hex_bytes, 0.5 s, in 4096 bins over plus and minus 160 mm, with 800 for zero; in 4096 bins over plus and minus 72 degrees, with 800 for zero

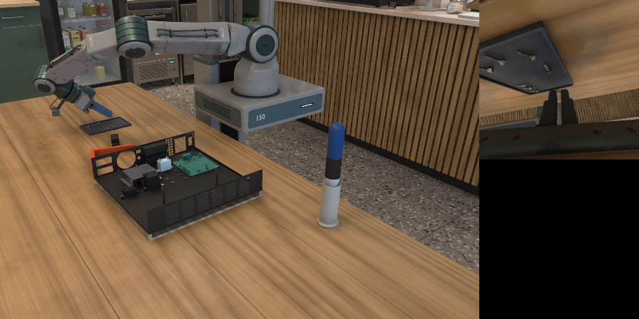R -458 507 1426, 67 64 38, -44 -8 90, 6. Base. Camera 1304, 0 43 90, 100 0 0

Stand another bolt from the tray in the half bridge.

7E76977A7696A4066AFEF800800800
